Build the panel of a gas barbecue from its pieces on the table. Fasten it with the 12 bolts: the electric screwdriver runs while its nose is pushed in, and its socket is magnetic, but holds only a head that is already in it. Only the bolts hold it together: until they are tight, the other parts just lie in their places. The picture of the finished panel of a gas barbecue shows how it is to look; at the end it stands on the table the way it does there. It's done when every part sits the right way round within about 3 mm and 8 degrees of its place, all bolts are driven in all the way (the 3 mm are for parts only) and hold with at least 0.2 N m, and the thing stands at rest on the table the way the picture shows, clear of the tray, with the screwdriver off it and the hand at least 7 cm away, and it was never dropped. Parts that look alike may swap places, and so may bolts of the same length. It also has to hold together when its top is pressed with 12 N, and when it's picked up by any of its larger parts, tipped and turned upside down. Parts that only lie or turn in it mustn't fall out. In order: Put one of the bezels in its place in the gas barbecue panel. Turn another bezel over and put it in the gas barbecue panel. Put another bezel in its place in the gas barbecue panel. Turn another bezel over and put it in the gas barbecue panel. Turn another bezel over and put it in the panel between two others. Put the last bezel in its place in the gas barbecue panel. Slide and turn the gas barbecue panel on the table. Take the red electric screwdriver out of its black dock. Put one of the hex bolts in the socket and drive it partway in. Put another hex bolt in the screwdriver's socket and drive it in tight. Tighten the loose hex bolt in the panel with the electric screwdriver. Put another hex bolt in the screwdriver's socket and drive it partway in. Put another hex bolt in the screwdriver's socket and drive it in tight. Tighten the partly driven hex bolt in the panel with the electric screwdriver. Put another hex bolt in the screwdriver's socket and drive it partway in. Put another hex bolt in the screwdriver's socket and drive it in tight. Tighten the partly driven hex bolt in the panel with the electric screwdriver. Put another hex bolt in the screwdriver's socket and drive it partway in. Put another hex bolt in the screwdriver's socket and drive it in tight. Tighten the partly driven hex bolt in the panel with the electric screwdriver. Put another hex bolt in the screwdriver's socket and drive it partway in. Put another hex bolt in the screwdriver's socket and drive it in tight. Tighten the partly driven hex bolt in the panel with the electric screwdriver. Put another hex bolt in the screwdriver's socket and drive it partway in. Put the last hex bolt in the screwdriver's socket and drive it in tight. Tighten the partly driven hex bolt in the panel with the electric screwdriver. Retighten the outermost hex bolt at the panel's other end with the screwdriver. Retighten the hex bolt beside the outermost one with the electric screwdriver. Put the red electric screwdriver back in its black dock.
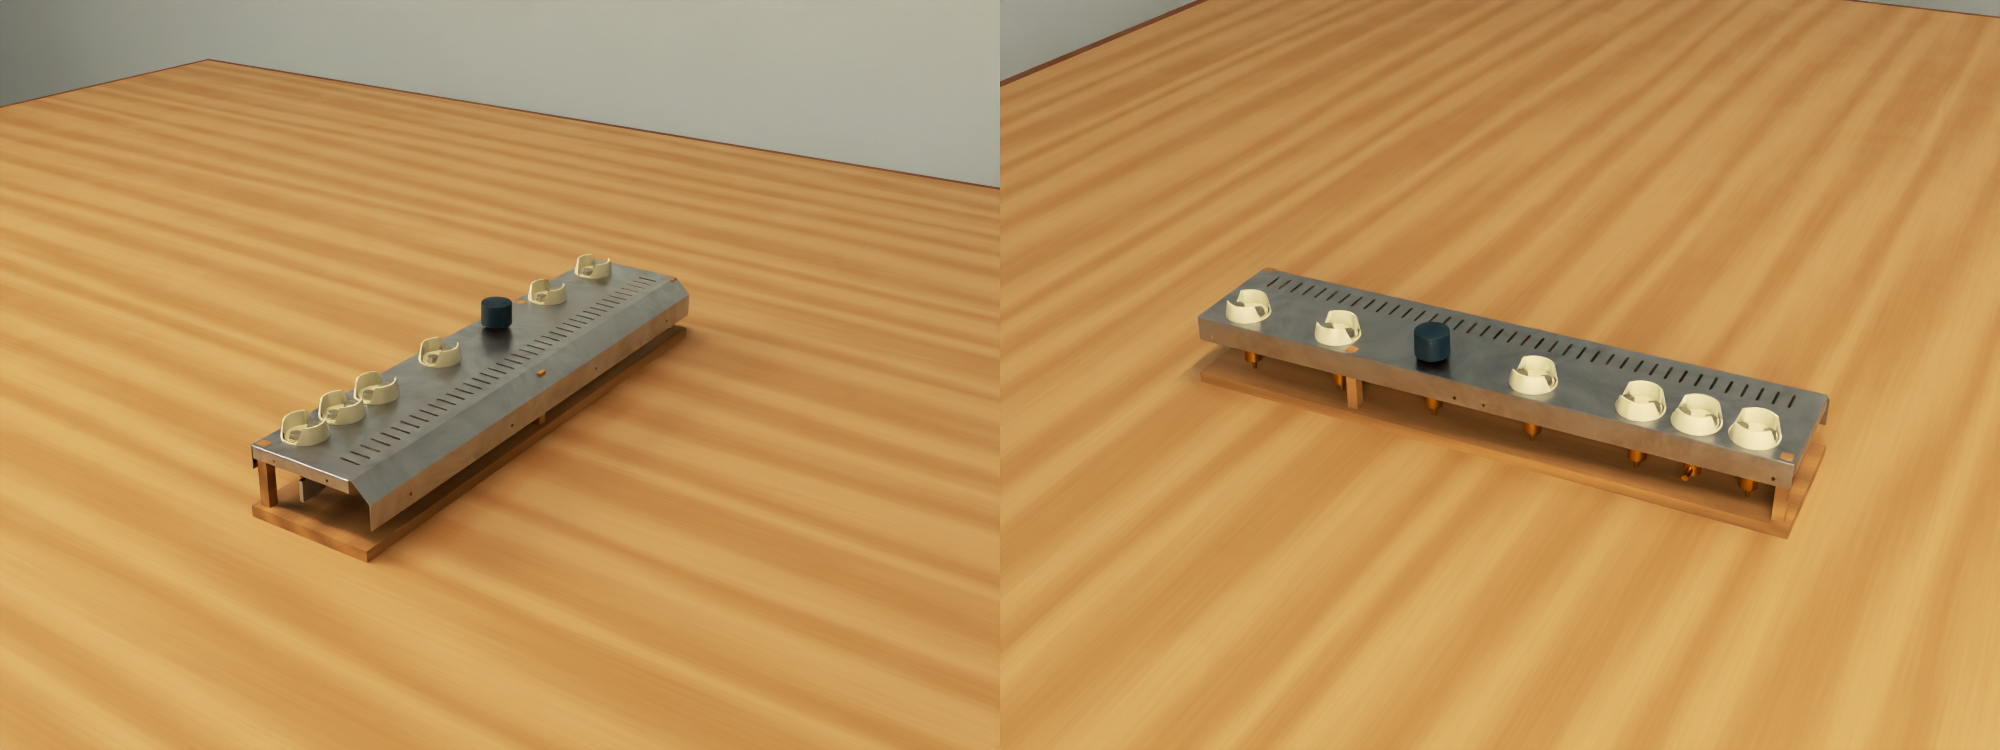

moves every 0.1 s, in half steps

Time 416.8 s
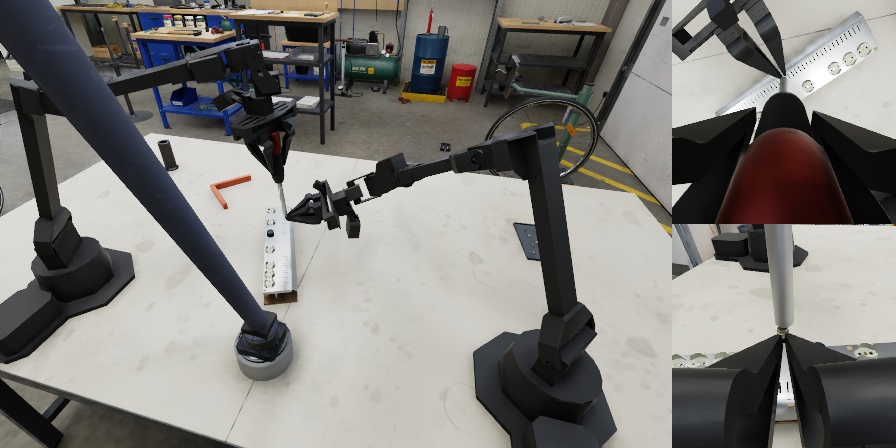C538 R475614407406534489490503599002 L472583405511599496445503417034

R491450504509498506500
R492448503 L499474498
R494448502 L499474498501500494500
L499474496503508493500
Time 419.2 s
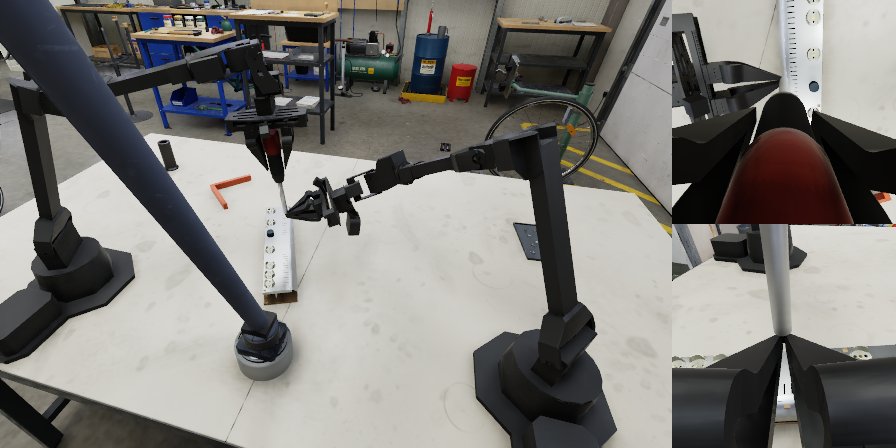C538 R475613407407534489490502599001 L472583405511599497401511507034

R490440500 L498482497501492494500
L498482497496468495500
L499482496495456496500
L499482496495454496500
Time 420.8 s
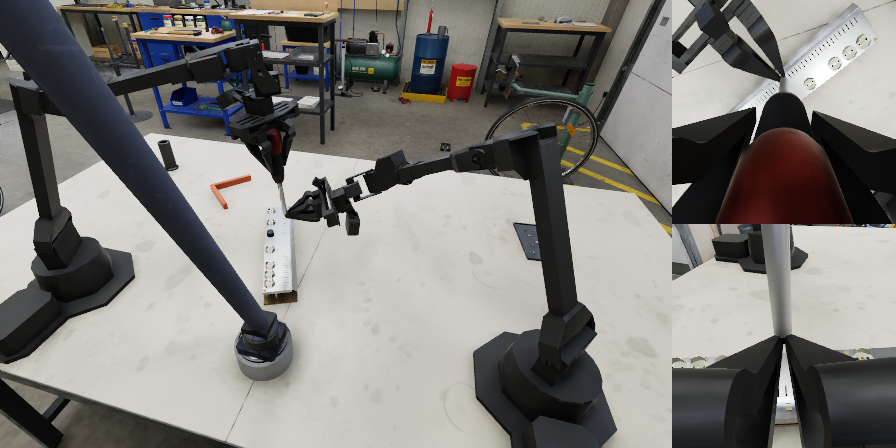C538 R475613407407534489489502599002 L472583405511599497440504420034

L502484499499492496500
L502484499501506494500
hold
R495448504 L502482499
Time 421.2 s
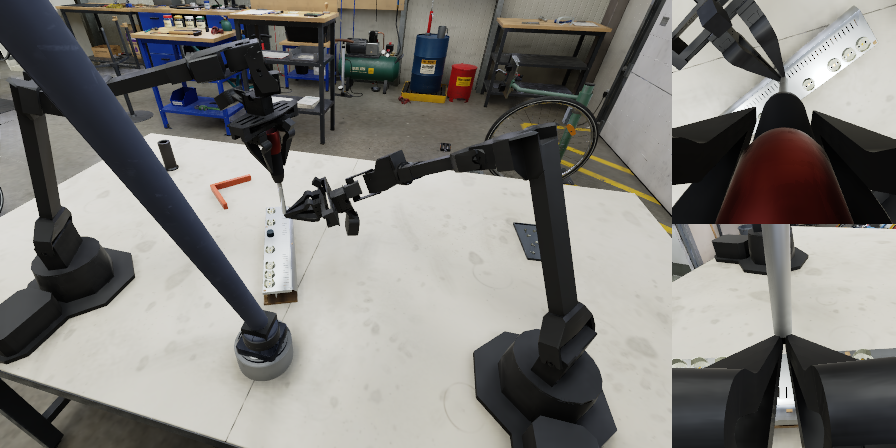C538 R474613407407534489489502599002 L472583405511599497440504420034

R496454505507500507500 L502478499503502493500
R496456505
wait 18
L502478499
hold
hold
hold
hold
hold
hold
hold
R496456505507500507514
R496456505507500507508
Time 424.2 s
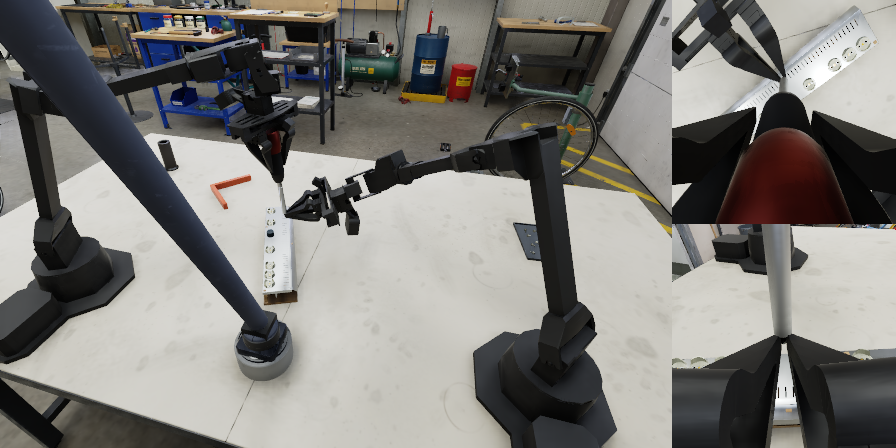C538 R475613407407534489489502599008 L472583405511599497440504420034

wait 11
R497468502504500505500
R497486502502500503500 L502480499501500494500
R497496502500500503500 L502478499
R498500504 L502476499
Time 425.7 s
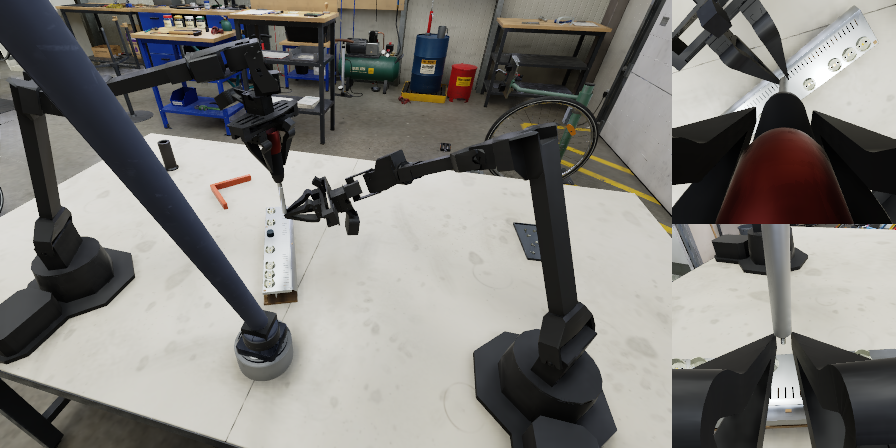C538 R474613407407534489489502599009 L472583405511599497440504420034

R497496500501502502500 L500468497503502493500
R495482494507500500500 L497456492503504490500
R493484480507500490500 L493460480503512490500
R489490461509500479500 L493470466504522492500
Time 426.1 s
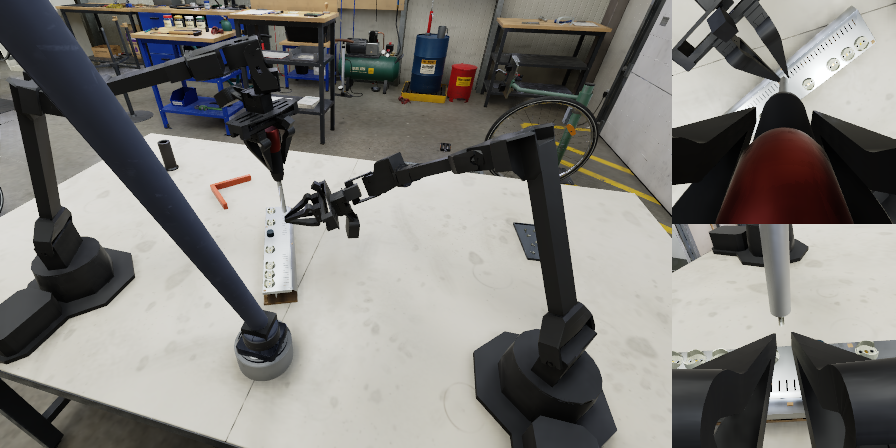C538 R474615407407536489489502599009 L472582404511599497438504421034

R488498445509500469500 L490480445504536492500
R485506434511498460500 L489488427505548494500
R486516436511498457500 L488498408505560494500
R488520442512498459500 L485506393505570494500
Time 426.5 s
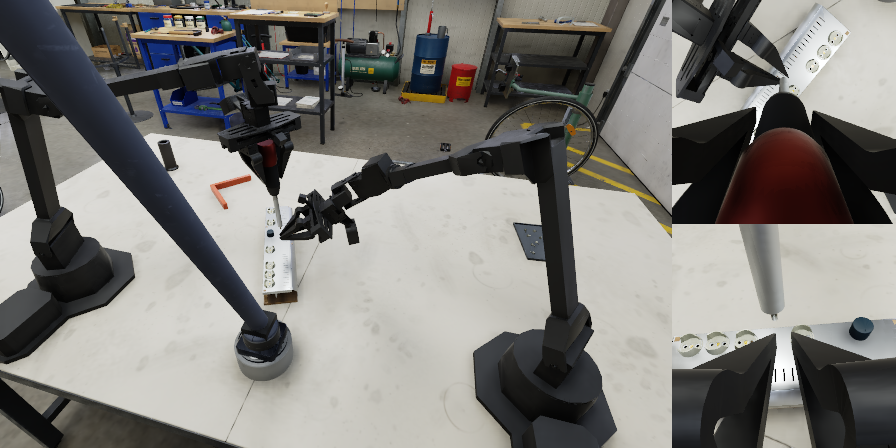C538 R473621397418556489490505599009 L471585395509600496422504438034

R490528455512498469500 L484512388505572494500
R493540470508498477500 L482514390504572492500
R496538484 L484516403504562492500
R500536493503500493500 L487514421504552492500
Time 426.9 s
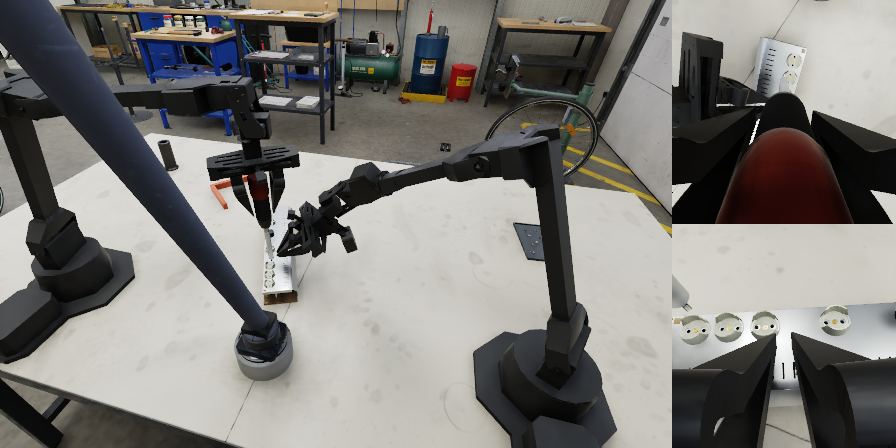C538 R471630391428569490490503599009 L468593376505600495403504478034

R502526499 L492512444503538490500
R500512500 L494508465501524492500
L499508481500512493500
L501510492501506494500
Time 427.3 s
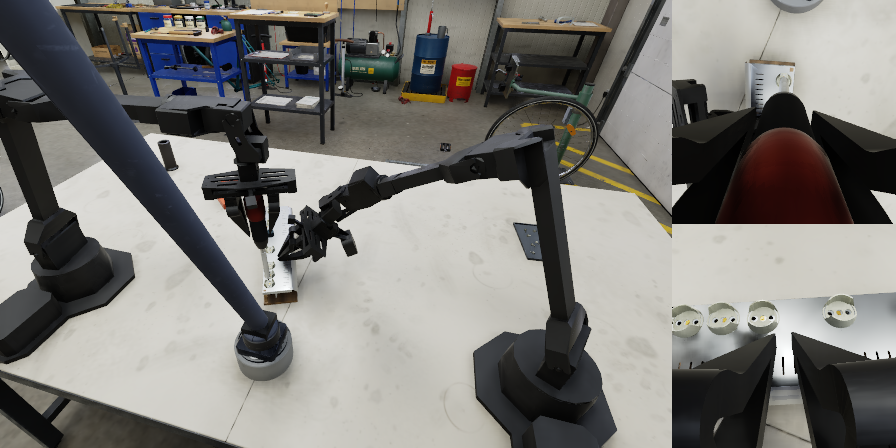C538 R471632391429569491490503599010 L467598370504600495400504491034

R499506498 L502508496500504497500
L502500496500502497500
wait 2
L503492498
hold
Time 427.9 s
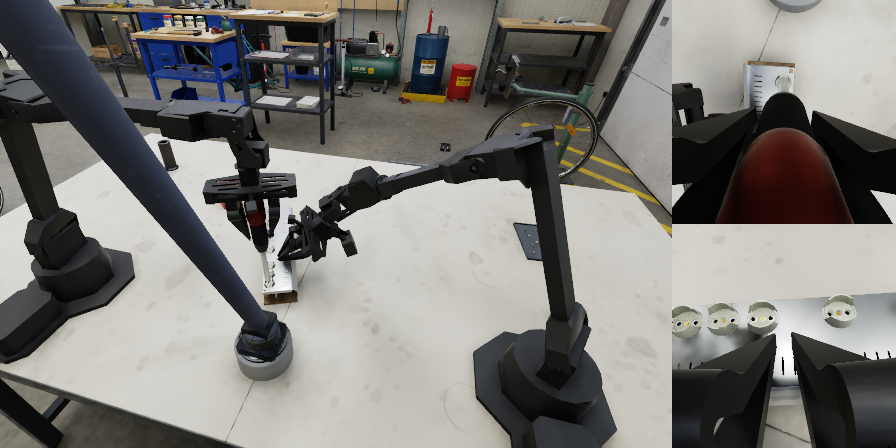C538 R471632391428569491490503599010 L467600370504600495400503492034

hold
hold
hold
hold
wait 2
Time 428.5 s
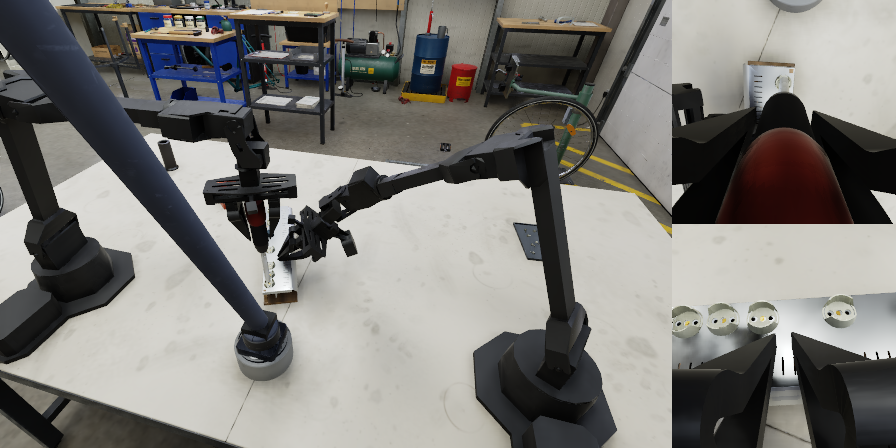C538 R471632391428569491490503599010 L467600370504600495400503492034

hold
hold
hold
hold
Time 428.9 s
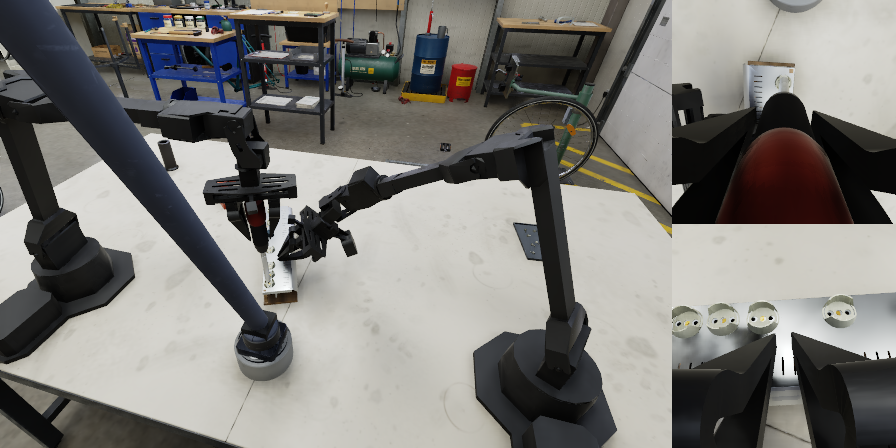C538 R471632391428569491490503599010 L467600370504600495400503492034

hold
hold
hold
hold
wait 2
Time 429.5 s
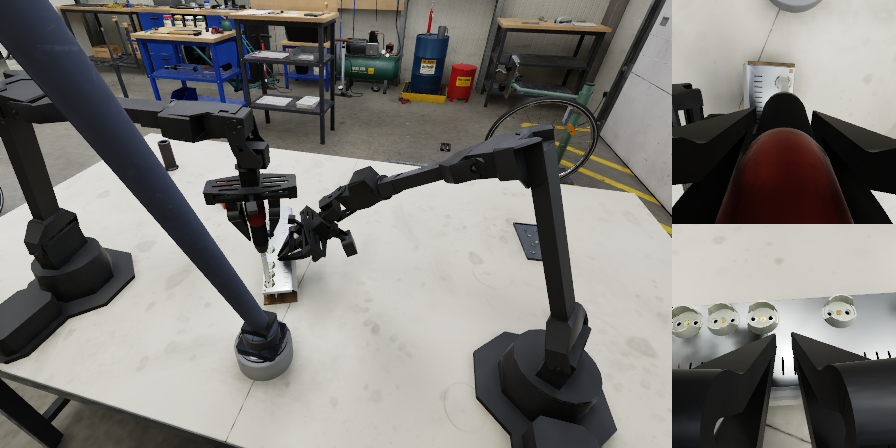C538 R471632391428569491490503599010 L467600370504600495400503492034

hold
hold
hold
hold
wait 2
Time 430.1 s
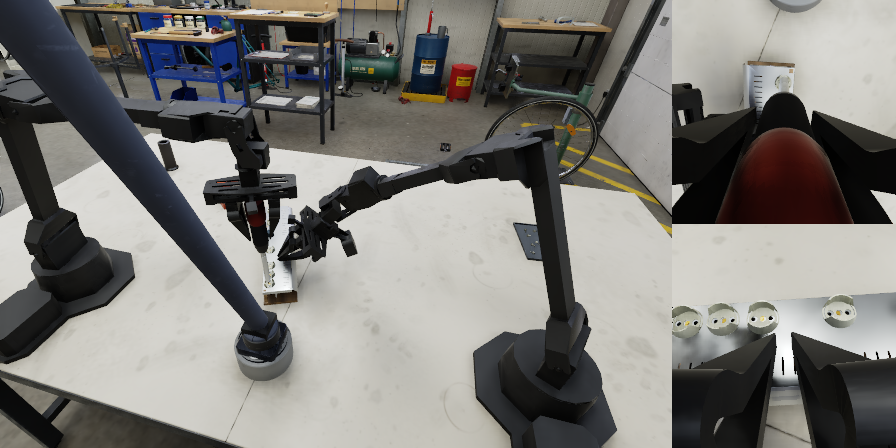C538 R471632391428569491490503599010 L467600370504600495400503492034

hold
hold
L503488500501500494500
L504486505500498493500
L502486506
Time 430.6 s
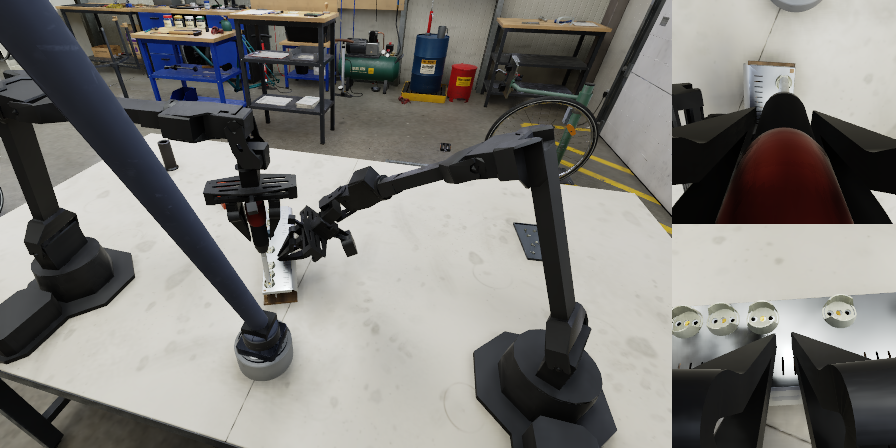C538 R471632391428569491490503599009 L467600370504600495400503492034

hold
hold
hold
hold
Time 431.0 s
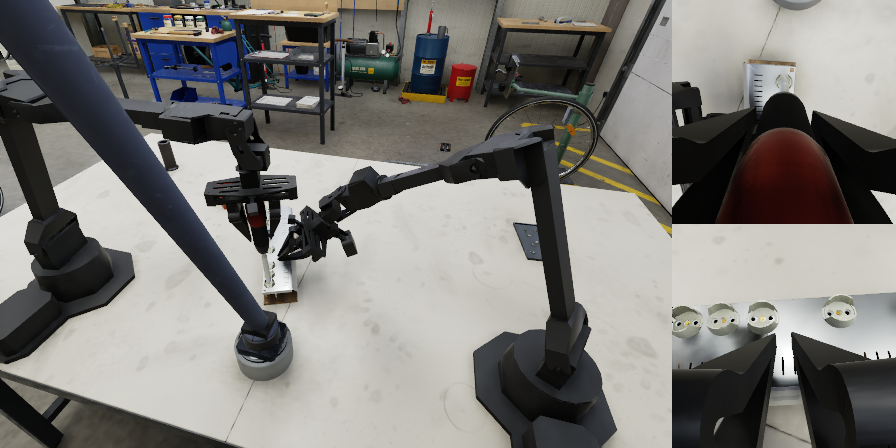C538 R471632391428569491490503599009 L467601370504600495400504491034

hold
hold
hold
hold
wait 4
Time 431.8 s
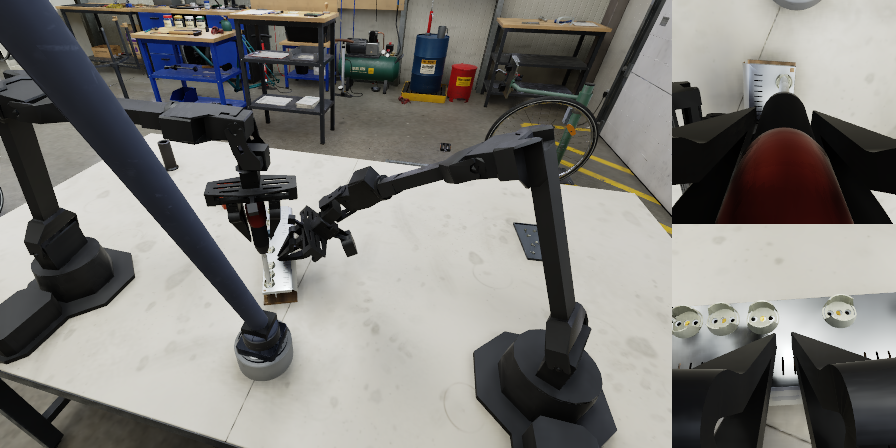C538 R471632391428569491490503599009 L467601370504600495400503491034

hold
hold
hold
hold
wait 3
